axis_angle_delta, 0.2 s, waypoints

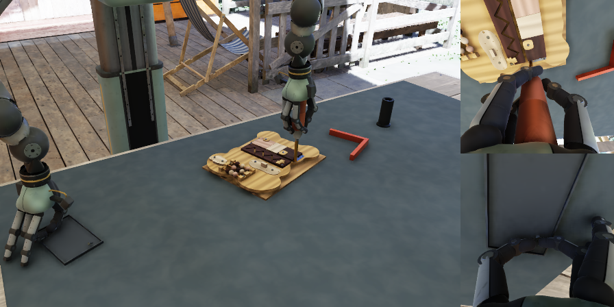R 480 -433 0, 6 -7 -100, 60 -79 9, 4, tips 0 -12 125, 23 89 139, 0 10 127, -23 91 139. L 540 260 135, 3 9 -100, 0 100 9, 27, tips 0 15 144, 23 0 146, 0 -30 146, -23 -1 145. Base. Camera 1332 -454 644, -74 45 -50, 52 85 0

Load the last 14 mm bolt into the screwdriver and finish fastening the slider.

right position: -0.1 -0.1 -0.7; rotation: -0.21 0.93 0.29 0.3; gripper: 0.1; thumb: 0.0 0.1 0.2; index: 0.0 -0.8 0.4; middle: 0.0 -0.2 0.1; ring: 0.0 -0.3 0.2
left position: -0.1 0.1 -0.5; rotation: 0.66 0.75 -0.04 0.5; gripper: 1.2; thumb: 0.0 -1.7 -0.8; index: 0.0 -0.1 0.0; middle: 0.0 2.8 -0.9; ring: 0.0 -0.1 0.0
base: 0.0 0.0 0.0
